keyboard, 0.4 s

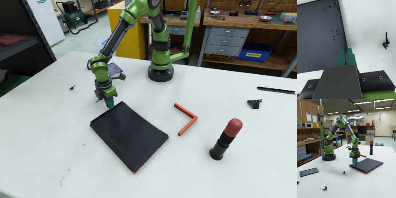R -198 496 484, -1 100 0, -72 -1 69, 8. Camera 542, -2 69 73, 100 2 0

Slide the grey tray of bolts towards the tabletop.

> a3 r8 w6
